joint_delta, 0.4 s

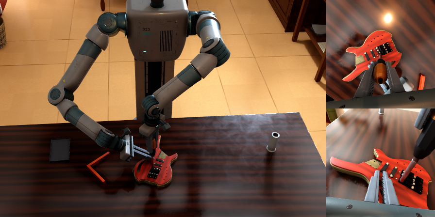R joints 42 39 -61 93 -80 53 -62, 571 -59 41, -1 81 -59, 100 1 0, 8. L joints 108 -1 -126 81 -64 60 118, 627 -57 178, 0 1 -100, 77 -64 0, 27. Torso joints 726. Base. Camera 1805 -134 1547, -72 7 -69, 8 100 3

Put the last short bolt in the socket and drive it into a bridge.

R501499499498499501501501 L495501498500498495500473 B500500500
